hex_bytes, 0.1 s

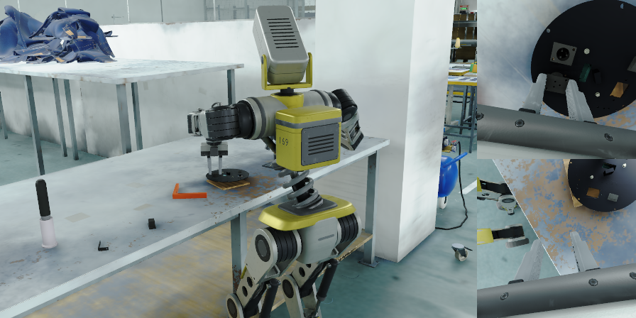R 119 496 1900, -36 91 -21, -50 0 87, 41. L -115 597 1933, -1 100 0, 100 1 2, 30. Base. Camera 649, -1 27 96, 100 3 0

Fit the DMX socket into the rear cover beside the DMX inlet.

800800800800800800A147FF7F781C800800800FFF800800800
